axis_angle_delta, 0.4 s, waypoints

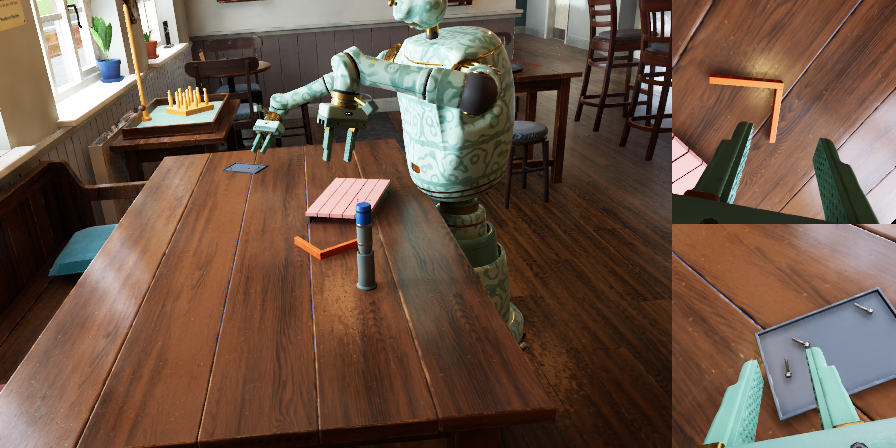R 544 -552 70, 58 46 -67, 62 -79 -1, 34. L 514 321 271, 21 0 -98, 96 17 21, 47. Base. Camera 937 1638 683, -27 -88 -39, -95 32 -6

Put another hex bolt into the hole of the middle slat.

right position: 0.4 0.4 -1.9; gripper: 2.1
left position: 0.0 0.0 0.0
base: 0.0 0.0 0.1
